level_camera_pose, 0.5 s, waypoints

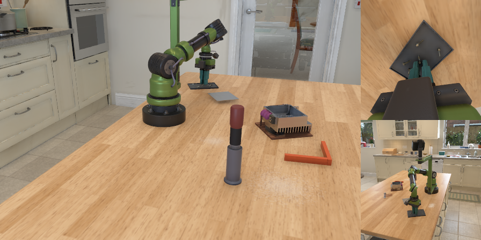R 124 464 1741, -4 100 -6, -85 0 53, 11. Camera 485, 0 36 93, 100 0 0
R531616685496600494415500553011

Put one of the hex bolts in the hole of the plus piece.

R531617685496600494415500553000
